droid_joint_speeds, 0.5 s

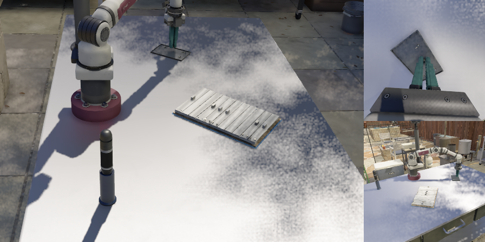R joints -56 69 46 -21 76 105, 313 461 31, -1 0 -100, 95 33 -1, 6. Camera 69 -1439 925, 13 82 -56, 99 -12 7

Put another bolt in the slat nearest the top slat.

[0.01, -0.08, 0.19, 0.04, -0.12, -0.62, 1.00]
